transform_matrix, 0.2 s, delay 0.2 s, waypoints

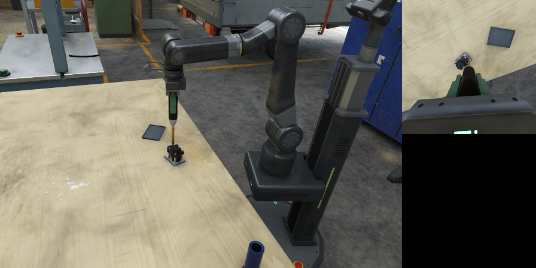R 512 30 976, -1 0 -100, 0 -100 0, 33. Base. Camera 494 1000 1488, -8 -84 -54, -100 5 6
matrix: 1.000 -0.001 -0.014 0.512 -0.001 -1.000 -0.001 0.030 -0.014 0.001 -1.000 0.976; gripper: 0.033
base: 0.000 0.000 0.000

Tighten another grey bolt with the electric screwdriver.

matrix: 1.000 -0.001 -0.013 0.512 -0.001 -1.000 -0.007 0.031 -0.013 0.007 -1.000 0.971; gripper: 0.000
